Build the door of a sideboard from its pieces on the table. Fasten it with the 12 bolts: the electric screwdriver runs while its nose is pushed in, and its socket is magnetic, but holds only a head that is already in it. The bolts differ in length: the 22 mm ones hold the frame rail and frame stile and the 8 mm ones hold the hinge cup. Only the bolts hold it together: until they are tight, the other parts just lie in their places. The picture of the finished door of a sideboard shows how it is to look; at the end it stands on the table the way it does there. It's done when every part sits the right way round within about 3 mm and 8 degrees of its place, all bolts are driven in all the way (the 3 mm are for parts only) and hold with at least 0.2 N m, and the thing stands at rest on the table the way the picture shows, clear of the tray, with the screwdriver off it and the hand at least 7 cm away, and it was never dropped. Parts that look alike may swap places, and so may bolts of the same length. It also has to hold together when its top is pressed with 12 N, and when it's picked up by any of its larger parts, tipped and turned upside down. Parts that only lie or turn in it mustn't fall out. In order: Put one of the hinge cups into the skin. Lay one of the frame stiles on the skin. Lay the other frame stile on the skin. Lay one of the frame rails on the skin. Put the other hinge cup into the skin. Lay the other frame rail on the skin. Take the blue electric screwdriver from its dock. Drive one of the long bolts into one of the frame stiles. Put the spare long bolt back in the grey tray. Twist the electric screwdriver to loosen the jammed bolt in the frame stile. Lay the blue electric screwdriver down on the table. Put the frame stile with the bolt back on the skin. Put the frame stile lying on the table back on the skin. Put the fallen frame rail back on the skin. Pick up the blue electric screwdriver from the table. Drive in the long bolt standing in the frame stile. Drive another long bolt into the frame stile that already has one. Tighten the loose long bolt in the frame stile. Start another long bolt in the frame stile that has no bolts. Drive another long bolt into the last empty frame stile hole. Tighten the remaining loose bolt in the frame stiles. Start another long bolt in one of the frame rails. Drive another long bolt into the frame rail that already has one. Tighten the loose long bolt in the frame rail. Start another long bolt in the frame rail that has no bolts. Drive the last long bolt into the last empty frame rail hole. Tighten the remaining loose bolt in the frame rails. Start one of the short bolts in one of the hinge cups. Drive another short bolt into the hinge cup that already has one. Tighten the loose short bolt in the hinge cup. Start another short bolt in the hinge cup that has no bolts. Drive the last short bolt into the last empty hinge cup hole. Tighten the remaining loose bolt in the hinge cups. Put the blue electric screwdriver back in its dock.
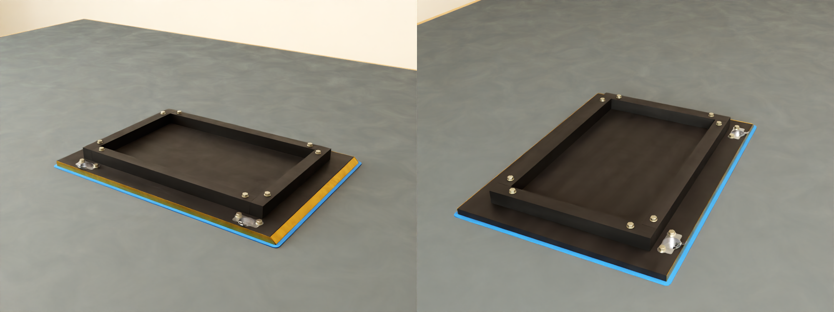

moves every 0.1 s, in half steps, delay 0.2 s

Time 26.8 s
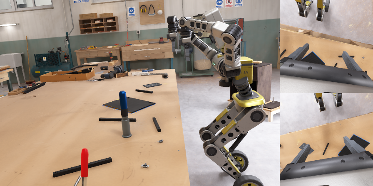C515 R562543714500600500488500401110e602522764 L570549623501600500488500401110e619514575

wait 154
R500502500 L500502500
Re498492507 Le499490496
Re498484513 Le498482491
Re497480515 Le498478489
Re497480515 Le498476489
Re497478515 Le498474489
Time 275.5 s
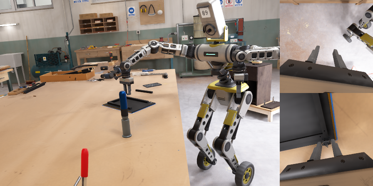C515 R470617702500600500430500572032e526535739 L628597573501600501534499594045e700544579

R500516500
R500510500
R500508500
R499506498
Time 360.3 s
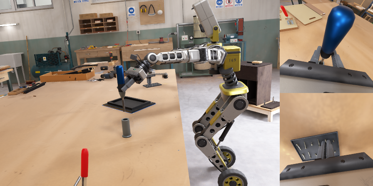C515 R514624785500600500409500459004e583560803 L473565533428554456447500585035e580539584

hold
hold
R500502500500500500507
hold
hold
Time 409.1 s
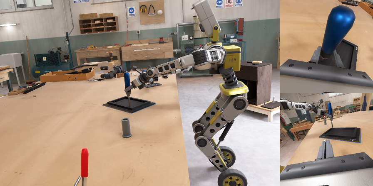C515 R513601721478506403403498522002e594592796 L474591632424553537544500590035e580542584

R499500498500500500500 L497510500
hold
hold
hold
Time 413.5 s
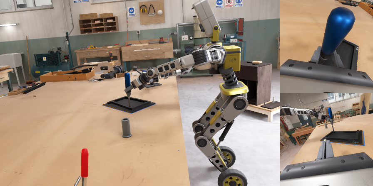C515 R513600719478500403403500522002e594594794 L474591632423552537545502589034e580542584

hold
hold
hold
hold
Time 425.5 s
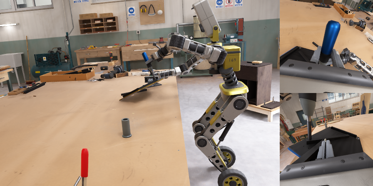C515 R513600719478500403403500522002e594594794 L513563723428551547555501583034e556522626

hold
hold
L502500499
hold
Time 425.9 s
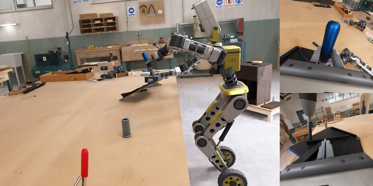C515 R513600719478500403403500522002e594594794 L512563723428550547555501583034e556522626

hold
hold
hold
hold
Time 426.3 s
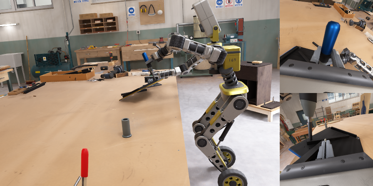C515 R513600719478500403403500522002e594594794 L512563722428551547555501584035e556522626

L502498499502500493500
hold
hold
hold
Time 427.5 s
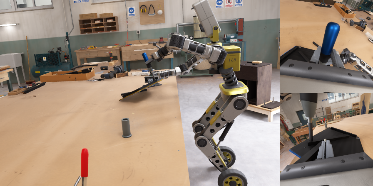C515 R513600719478500403403500522002e594594794 L512563723428551547555501584034e556522626

hold
hold
L502500499500496494500
hold
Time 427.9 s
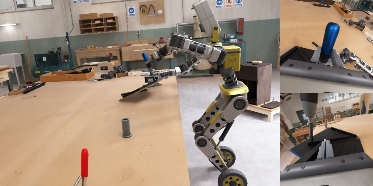C515 R513600719478500403403500522002e594594794 L512563723428551548556500583034e556522625

hold
hold
hold
L502498499500498494500
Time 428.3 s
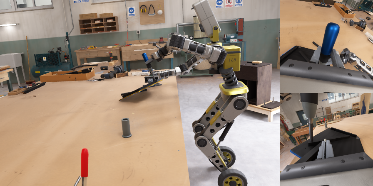C515 R513600719478500403403500522002e594594794 L512563722428551547555500584035e556522626

hold
hold
L503500500
L503500500500498494500
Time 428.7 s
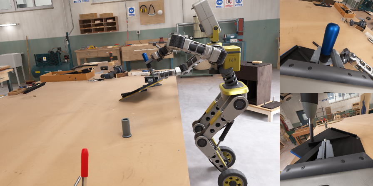C515 R513600719478500403403500522002e594594794 L512563722428551547555500584034e556522626

L502502499499498498500
L502500499
hold
hold
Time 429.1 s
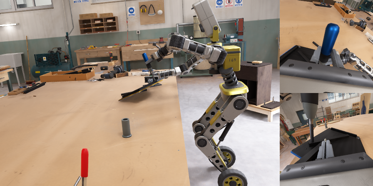C515 R513600719478500403403500522002e594594794 L512563722428551547554500584034e556522626

hold
hold
hold
L500498500500500494500
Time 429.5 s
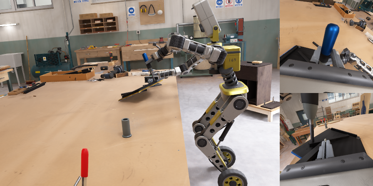C515 R513600719478500403403500522002e594594794 L512563722428551547555501584035e556522626

hold
hold
L503502500502500499500
L502500499
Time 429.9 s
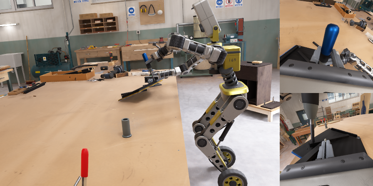C515 R513600719478500403403500522002e594594794 L512563722428551547554500584034e556522626

L503500500500500497500
hold
hold
L500500500
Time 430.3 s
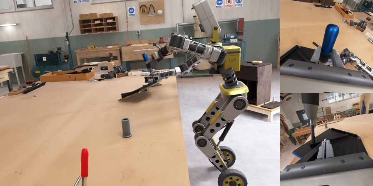C515 R513600719478500403403500522002e594594794 L512563723427550547555501584035e556522626

L500500500499500493500
hold
hold
hold
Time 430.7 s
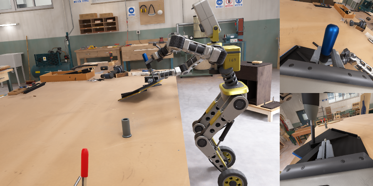C515 R513600719478500403403500522002e594594794 L512563723428551547555500584034e556522626

L502500499499498493500
L501500502500500497500
hold
hold
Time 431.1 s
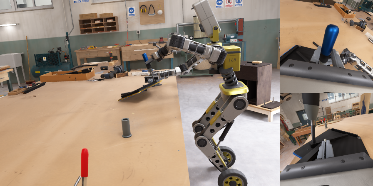C515 R513600719478500403403500522002e594594794 L512563722428551547555501584034e556522626

L503498500
L502500499
hold
L500498497499496496500
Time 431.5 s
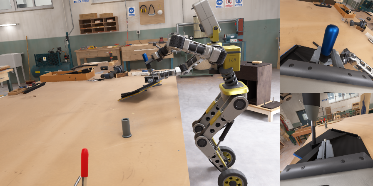C515 R513600719478500403403500522002e594594794 L512563722427551547554500584034e556522626

L502498499498496494500
hold
hold
L502500499500500494500
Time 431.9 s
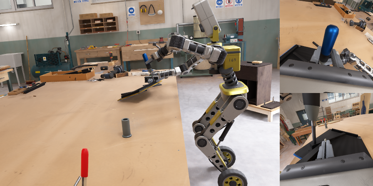C515 R513600719478500403403500522002e594594794 L512563722427551546554500584035e556522626

hold
hold
L500500500
hold
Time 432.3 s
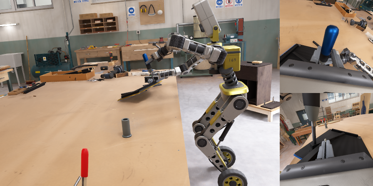C515 R513600719478500403403500522002e594594794 L513563722428552546554500584034e556522626

L500502500500502500500
L500500500
hold
hold
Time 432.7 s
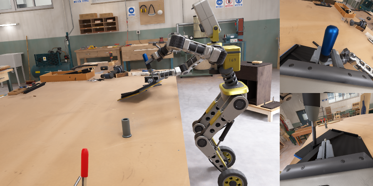C515 R513600719478500403403500522002e594594794 L513563722428551547555500584035e556522626

hold
hold
hold
L500502500
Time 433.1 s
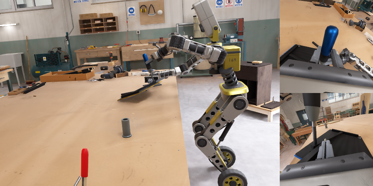C515 R513600719478500403403500522002e594594794 L512563723428551548555500583035e556523625

L502500499e502490506
hold
hold
hold
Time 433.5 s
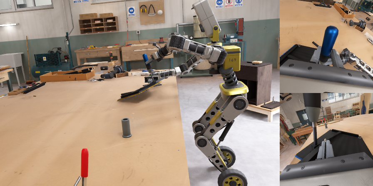C515 R513600719478500403403500522002e594594794 L512563722428550547555500584034e556522626

L500500500498500494500
hold
hold
L500502500499500498500
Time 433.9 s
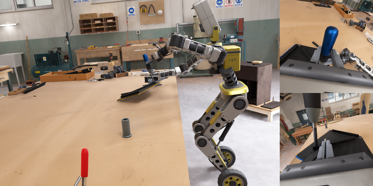C515 R513600719478500403403500522002e594594794 L512563722428551547555500584034e556522626

L502500499
hold
hold
hold
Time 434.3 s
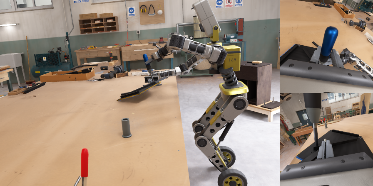C515 R513600719478500403403500522002e594594794 L512563722428551547555500584034e556522626

hold
hold
hold
hold
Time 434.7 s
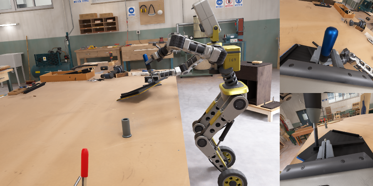C515 R513600719478500403403500522002e594594794 L512563722428551548555499584035e556522626

L502498499496500495500
L500500500499500498500
L501500502499500498500
L503500500497502497500
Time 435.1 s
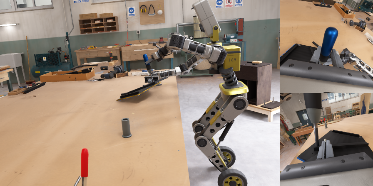C515 R513600719478500403403500522002e594594794 L512563722428551547554500584034e556522626

L499498498499498498500
L502498499497500500500
hold
L502498499
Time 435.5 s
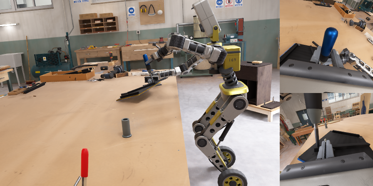C515 R513600719478500403403500522002e594594794 L512563722428551547554499584034e556522626

hold
hold
hold
hold
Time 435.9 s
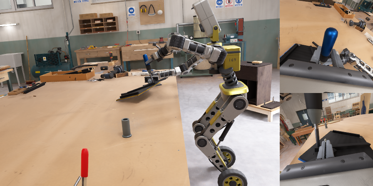C515 R513600719478500403403500522002e594594794 L512563722428551548555499584034e556522626

L503500500496500498500
hold
hold
hold
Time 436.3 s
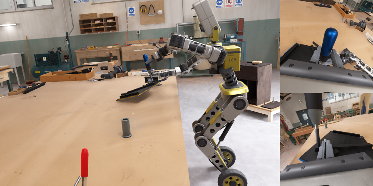C515 R513600719478500403403500522002e594594794 L512563722428551547554500584034e556522626

hold
hold
hold
hold
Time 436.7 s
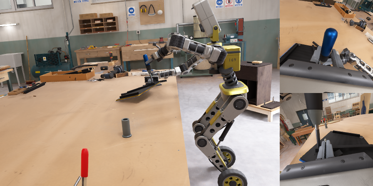C515 R513600719478500403403500522002e594594794 L513563723428551547555500584035e556522626

hold
L500500500499500498500
L502498499
L502498499
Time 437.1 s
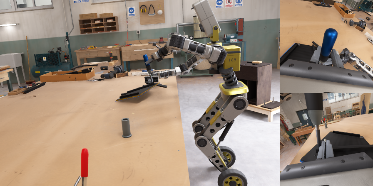C515 R513600719478500403403500522002e594594794 L513563723428551547555499584034e556522626

hold
hold
hold
hold
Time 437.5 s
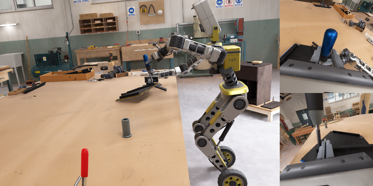C515 R513600719478500403403500522002e594594794 L512563722428550547555499584035e556522626

hold
hold
hold
hold
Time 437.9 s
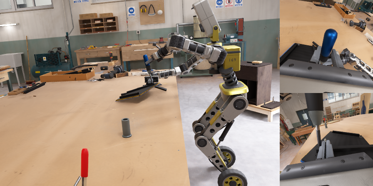C515 R513600719478500403403500522002e594594794 L512563722427550546554499584034e556522626

hold
hold
hold
hold
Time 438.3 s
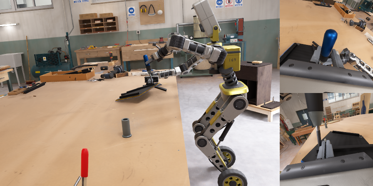C515 R513600719477500403403500523002e594594794 L512563722428551547555499584035e556522626

hold
hold
hold
L502498499494498500500
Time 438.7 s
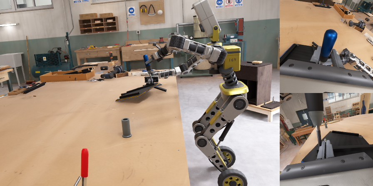C515 R513600719478500403403500522002e594594794 L512563723428550548555499583035e556523625

L500500500496498501500
L502498499
L502498499497502500500
L502498499
